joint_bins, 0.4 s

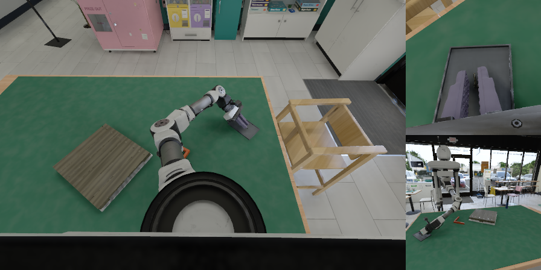R joints -30 63 91 66 59 78 95, 732 -221 28, -43 -70 -57, -85 53 0, 13. Torso joints 684. Base. Camera 239 1 702, 53 0 -85, 1 -100 0

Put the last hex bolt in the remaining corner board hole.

129 126 128 125 128 128 130 30 128 128 128 128
